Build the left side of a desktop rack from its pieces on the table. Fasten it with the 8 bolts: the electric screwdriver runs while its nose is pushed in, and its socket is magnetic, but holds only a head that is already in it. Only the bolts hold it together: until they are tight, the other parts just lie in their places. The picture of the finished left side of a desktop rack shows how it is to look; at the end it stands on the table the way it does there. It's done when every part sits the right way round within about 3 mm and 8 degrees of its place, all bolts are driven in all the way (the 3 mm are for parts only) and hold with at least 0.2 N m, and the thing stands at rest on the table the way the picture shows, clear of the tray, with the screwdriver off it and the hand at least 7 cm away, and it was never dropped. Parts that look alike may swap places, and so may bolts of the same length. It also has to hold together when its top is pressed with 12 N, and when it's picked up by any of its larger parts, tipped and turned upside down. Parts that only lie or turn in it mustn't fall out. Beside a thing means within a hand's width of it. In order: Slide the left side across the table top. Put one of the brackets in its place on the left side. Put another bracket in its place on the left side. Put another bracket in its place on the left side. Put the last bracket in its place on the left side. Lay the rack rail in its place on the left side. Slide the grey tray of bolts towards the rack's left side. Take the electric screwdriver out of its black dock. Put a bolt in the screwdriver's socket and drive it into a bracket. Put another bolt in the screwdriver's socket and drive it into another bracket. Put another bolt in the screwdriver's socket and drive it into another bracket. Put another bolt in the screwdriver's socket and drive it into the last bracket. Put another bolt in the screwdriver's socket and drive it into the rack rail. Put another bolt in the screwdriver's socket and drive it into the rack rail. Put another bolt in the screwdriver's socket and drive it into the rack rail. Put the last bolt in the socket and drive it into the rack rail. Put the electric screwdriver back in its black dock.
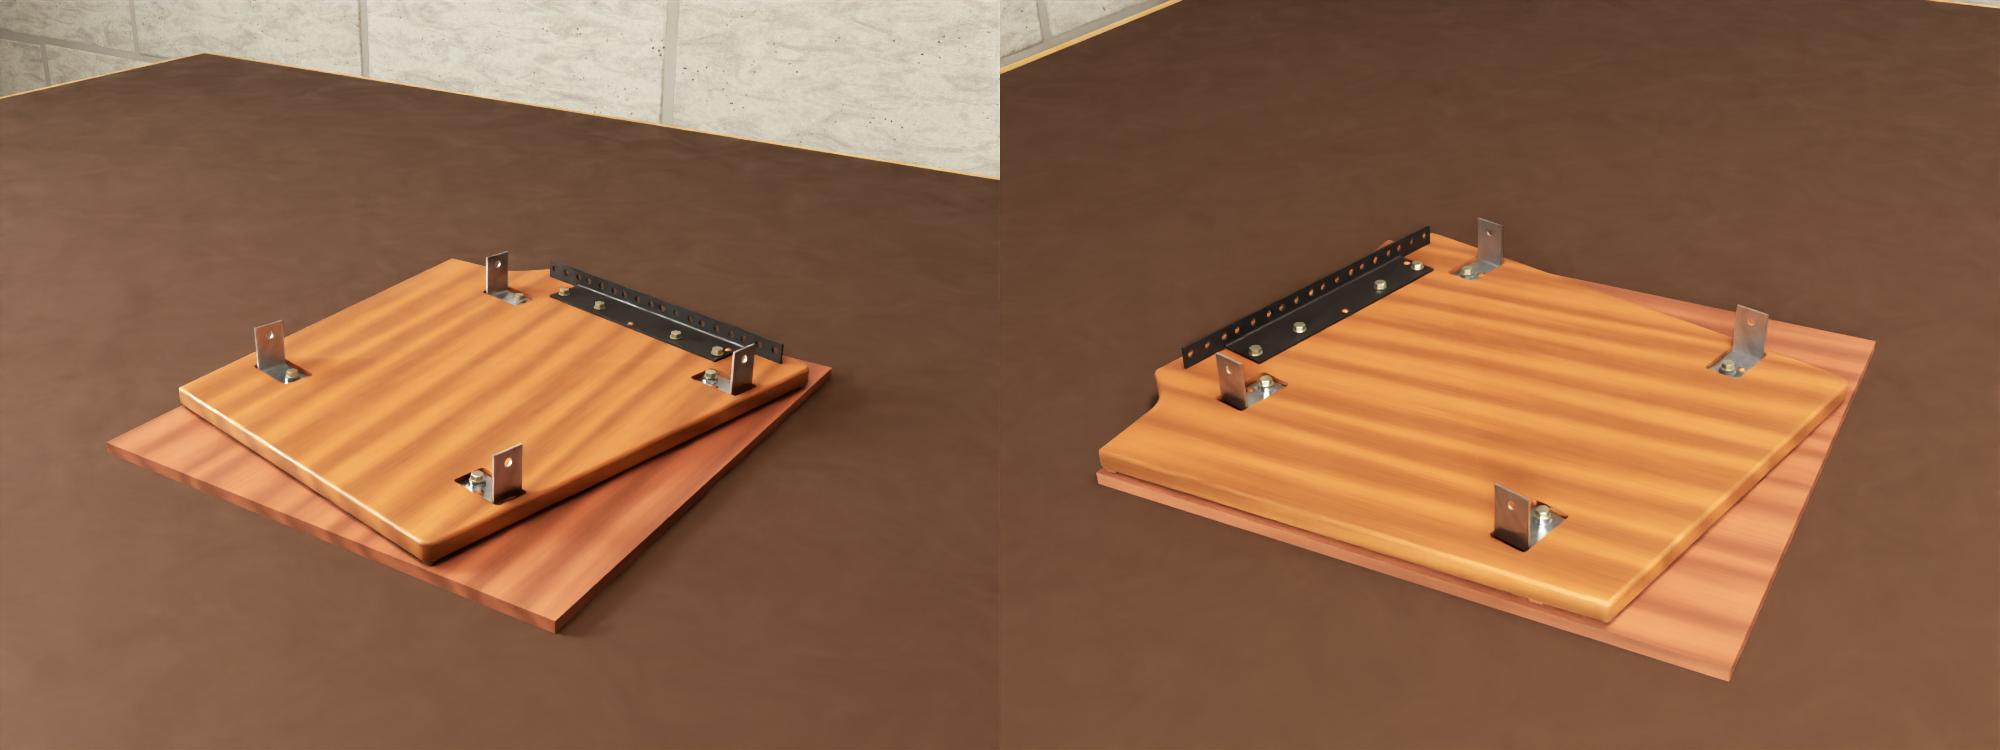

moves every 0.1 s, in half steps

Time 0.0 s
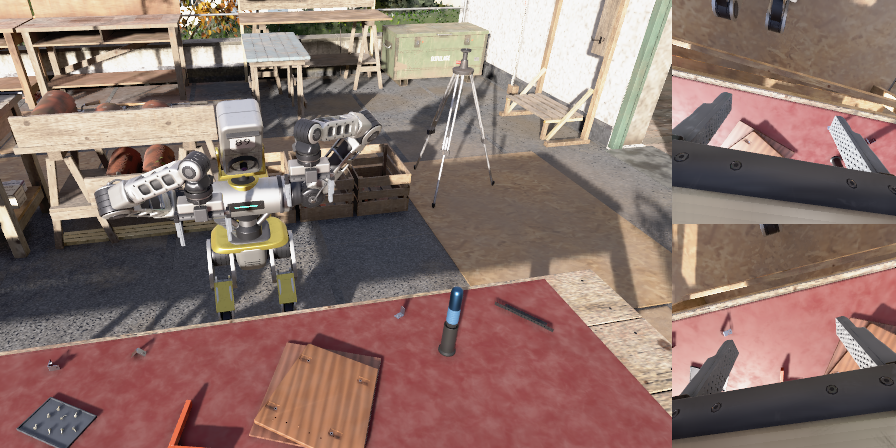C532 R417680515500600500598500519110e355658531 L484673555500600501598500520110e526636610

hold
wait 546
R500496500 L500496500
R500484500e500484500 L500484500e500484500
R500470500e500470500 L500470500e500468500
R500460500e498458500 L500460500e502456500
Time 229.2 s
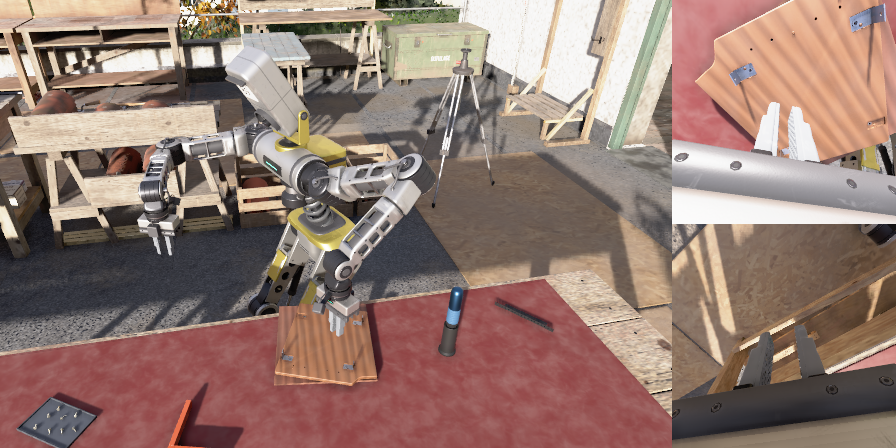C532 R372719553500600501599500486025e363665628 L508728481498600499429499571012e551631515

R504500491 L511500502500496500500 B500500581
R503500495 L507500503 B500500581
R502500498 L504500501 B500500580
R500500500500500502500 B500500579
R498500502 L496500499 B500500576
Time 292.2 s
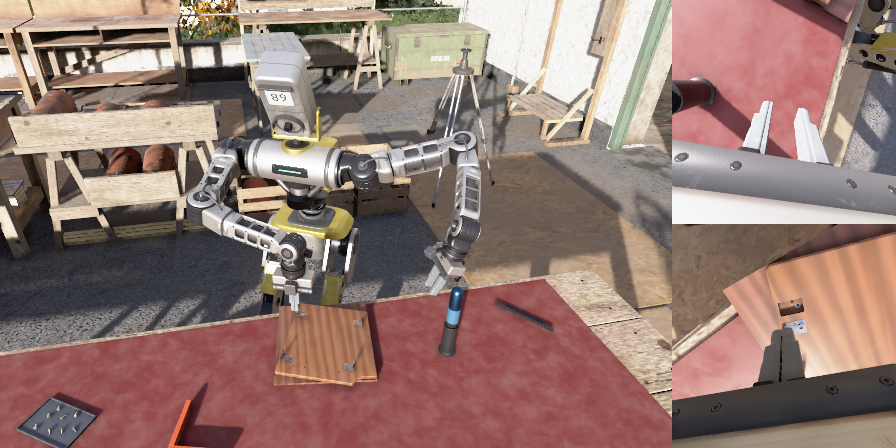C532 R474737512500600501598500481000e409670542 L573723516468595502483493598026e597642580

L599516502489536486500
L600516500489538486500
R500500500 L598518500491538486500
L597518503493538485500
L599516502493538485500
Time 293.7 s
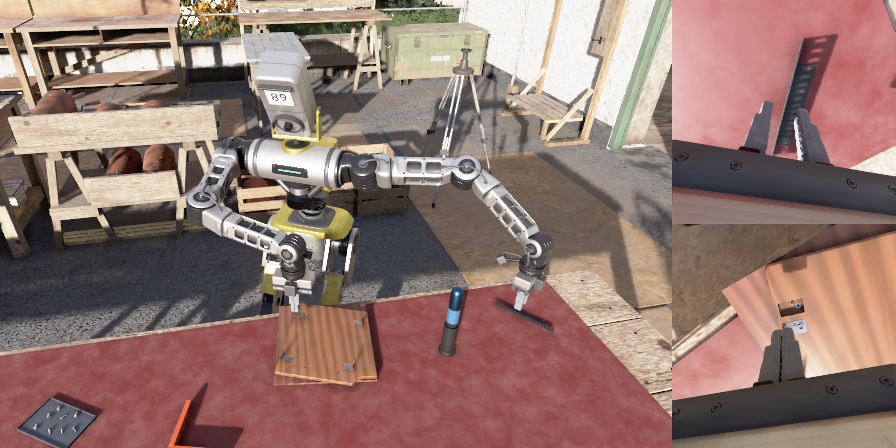C532 R474738512500600500598500481000e409670542 L640741518499600501566500575026e599655568

L502520500500500498500
L500510500
hold
hold
hold
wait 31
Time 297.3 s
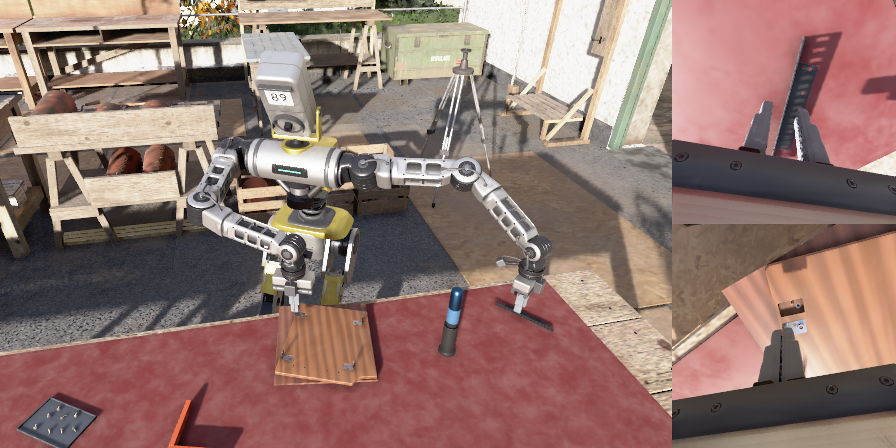C532 R474738512500600500598500481000e409670542 L641743518500600501566499575026e598656567

R501504504506500499500
R502508510514500497500
R504514518520500496500
R502516520523500495500
R502516516518500496500
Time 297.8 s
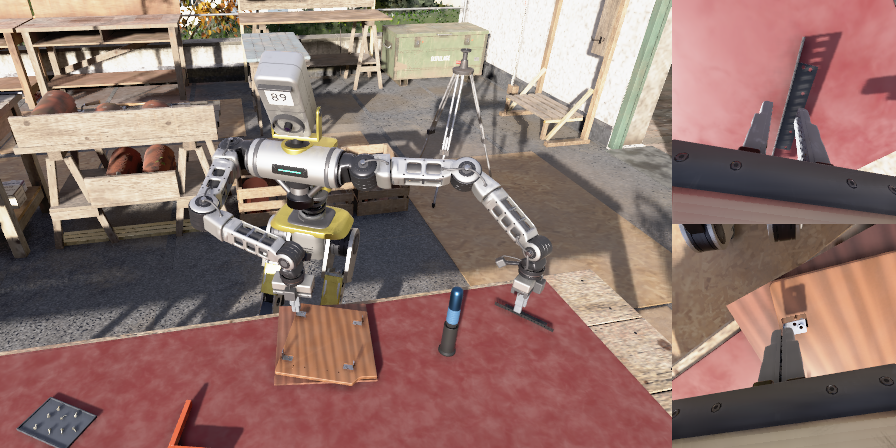C532 R474741515503599516598500481000e410674542 L641743518500600501566499575026e598656567

R502516508510500498500
R500512502
R500506500
hold
R500502498
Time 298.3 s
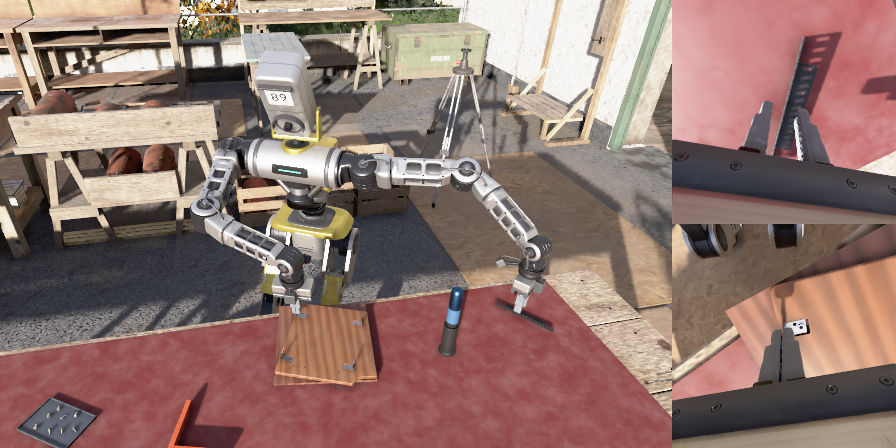C532 R474743516504598518598500481000e411676543 L641743518500600501566499575026e598656567

R501500496
R501500496
R499500496498500500500
hold
R499502496492502502500
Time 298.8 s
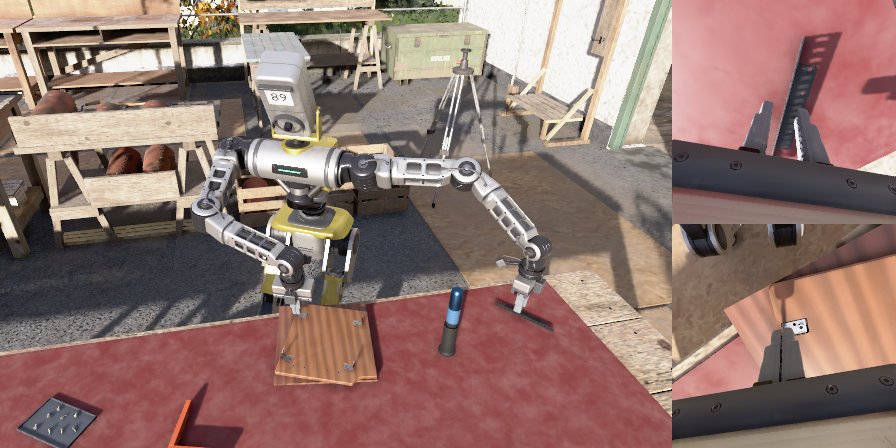C532 R474743515504598517598500481000e412676543 L641743519500600501566499575026e598656567

R498502498486502503500
R498502498482500504500
R498502500480500504500
R500502500484500504500
R500504500488500503500
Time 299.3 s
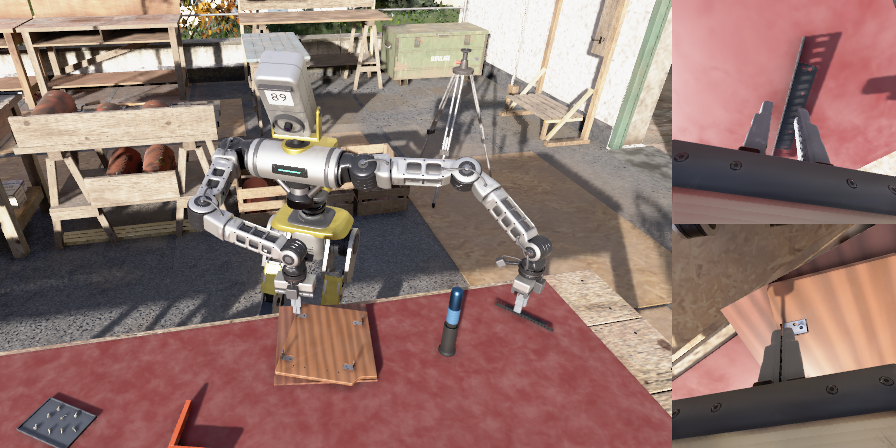C532 R475743516501600503598500481000e409673542 L641743519500600501566499575026e598656567

R502504500
R502504500
hold
R502504500
hold
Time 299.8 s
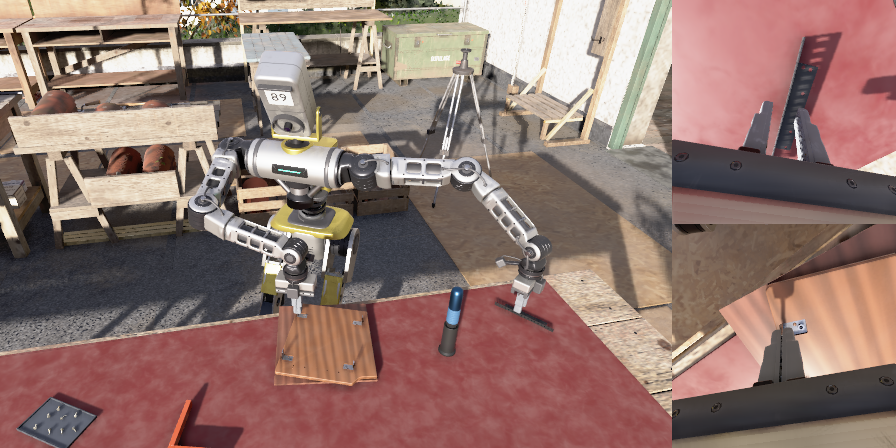C532 R475743516500600501598500481000e410673542 L641743518500600501566499575026e598656567

hold
R500504500
R500506500
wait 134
R500506500500500500514 L500500500500496500500
R500506500500500500512 L500500500500488500500
L500500500500472500500
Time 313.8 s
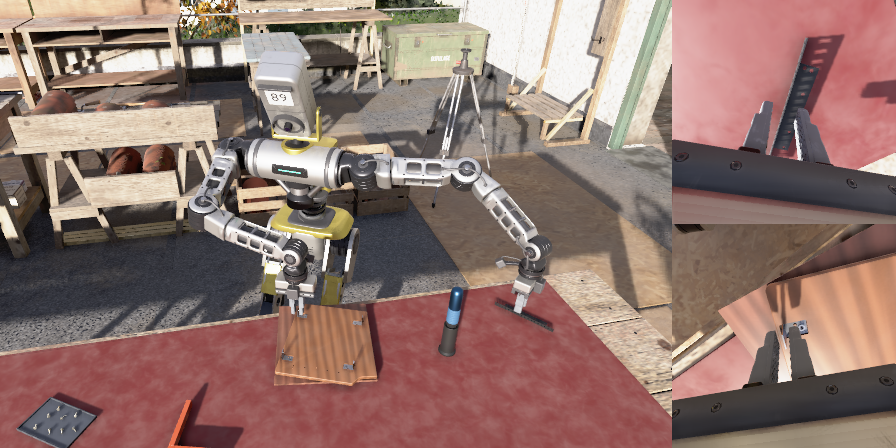C532 R475744516500600501598500481012e410673542 L641743518500600501561499579026e598656567

L500496500500454500500
R500498502 L502494500500438500500
L502492502500424500500
R500494500 L500492502500416500500e501500506
R500488500 L500492502500414500500
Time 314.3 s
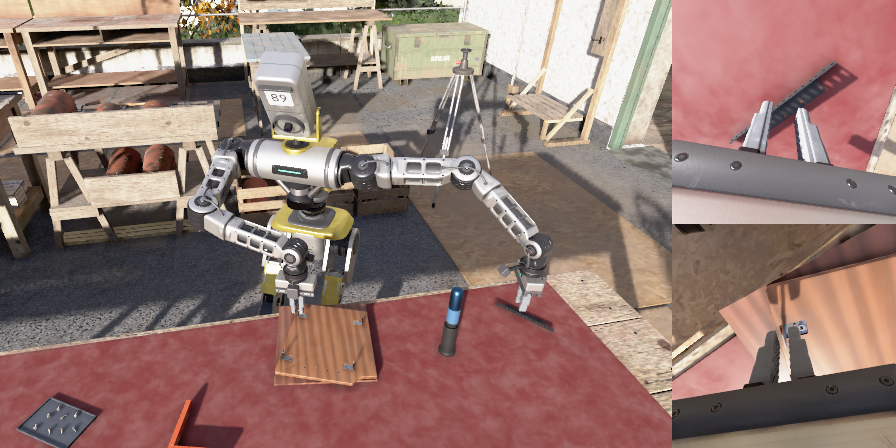C532 R475743516500600501598500481012e409673542 L641741519499600501500499600026e598655567

R500476500 L502492502500414500500
R500460500 L503492503500414500500
R500450500 L502492502500414500500
R502448500 L502492502500414500500
R500456500 L502492500500414500500
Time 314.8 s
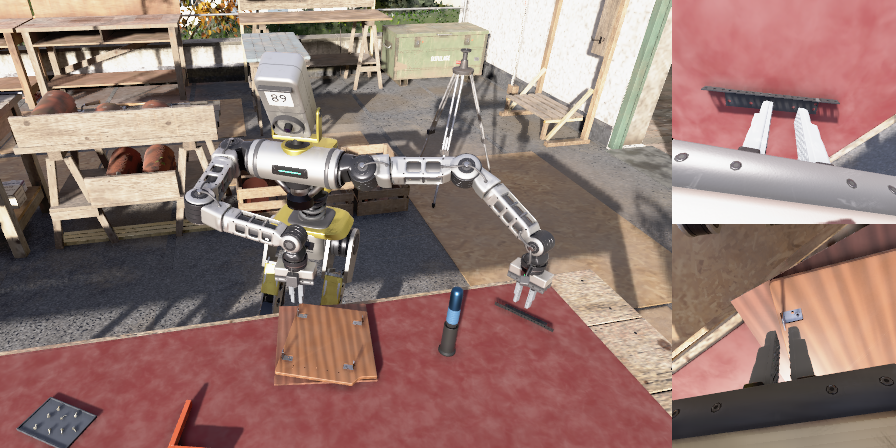C532 R475732516500600501598500481012e408668542 L642739519499600501427499569026e598653567

R500470502 L502492500500414500500
R500482502 L500492500500414500500
L500492502500414500500
L500494502500414498500
L502494502500414500500e501496506
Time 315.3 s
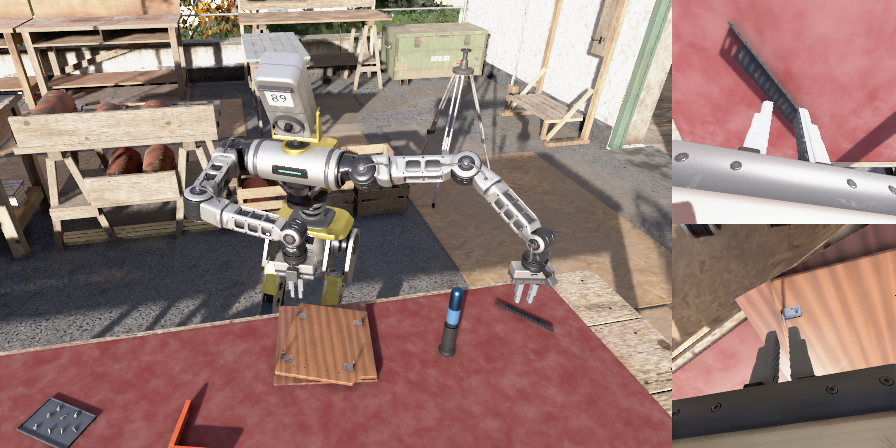C532 R475728516500600501598500481012e408665542 L642737520500600501400500495026e598651567

L502492502500414500500
L502494500500416500500
L500502502500422500500
L502508502500434500500
L500518502500452500500
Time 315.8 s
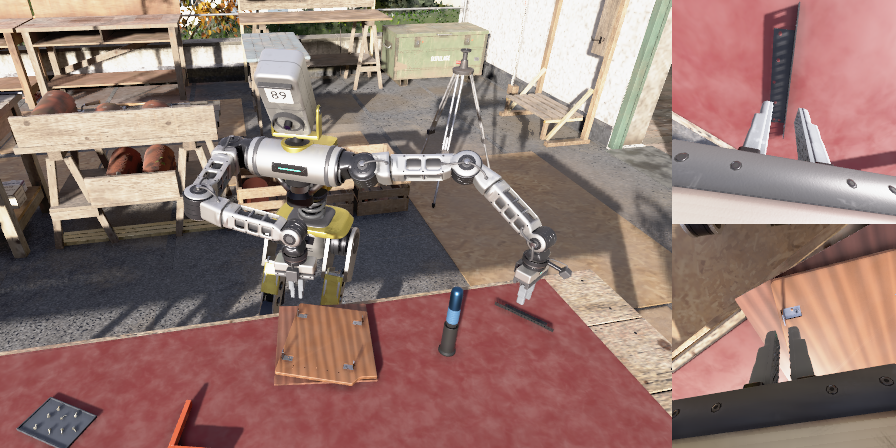C532 R475728516500600501598500481012e408664542 L642737520499600501424500435026e598650567

L500528500500472500500
L500530500500486500500
L500524500
L500514500
L500506500
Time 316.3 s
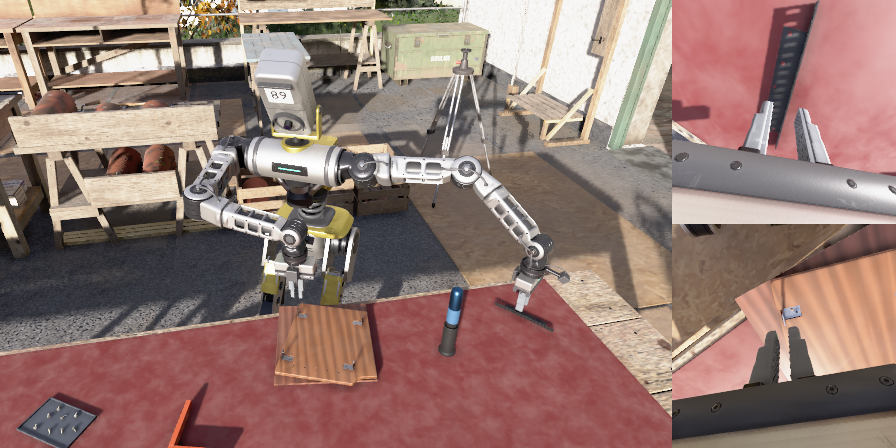C532 R475728516500600501598500481012e408664542 L642743520499600501434500425026e598653564

hold
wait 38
R498500500
R488498501 L500504498
R476498501500496500514 L499508496
R455494502500492500500 L499516494500502500500
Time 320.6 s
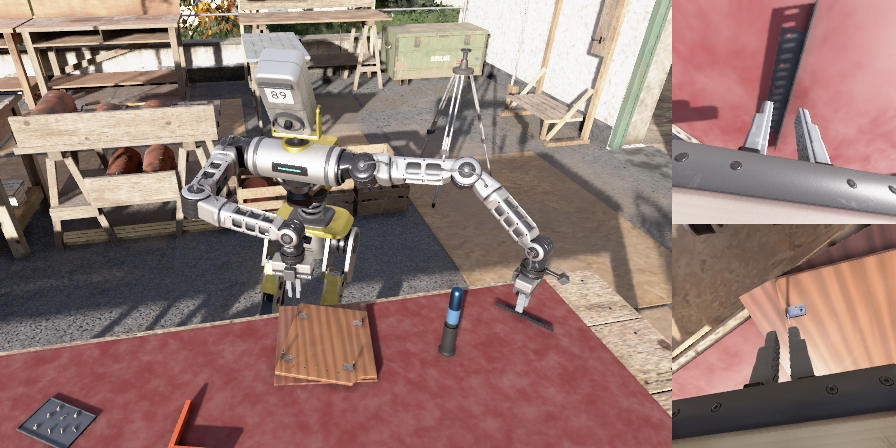C532 R472728516500600501598500482017e406664542 L642744519499600501434500425026e598654563

R435492504500490500500 L499522494
R417490504500488500500 L501524496
R407488505500486500500 L502524498
R402486504500484500500 L502518498
R402486504500484500500 L502512500
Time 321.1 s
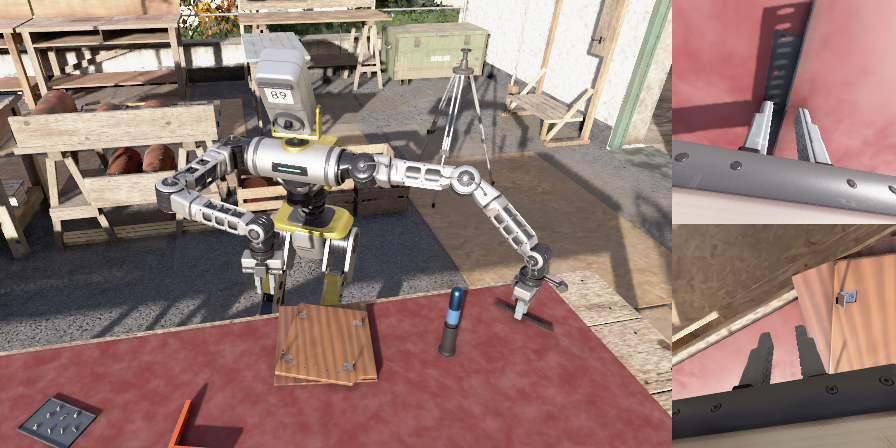C532 R450725517501600501600499494026e385662549 L642750518499600501433500425026e597658560

R402486504500484502500
R402486504500484502500 L500502500500500498474
R400488504500484500500
R400488504500484500500
R400488504500484502500
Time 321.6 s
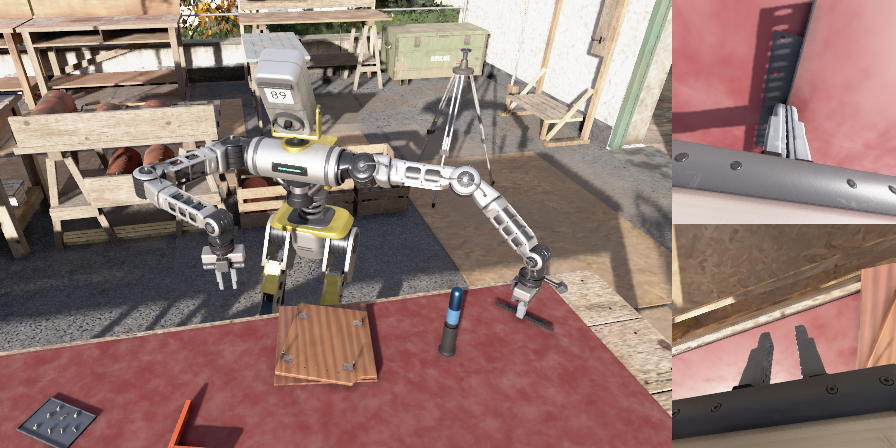C532 R423721519501600500600499509026e366659563 L642750518500600500433500425000e597658560

R402488504500486502500
R411488504500486500500
R425490503500488500500
R445494502500492502500
R466498502500494502500
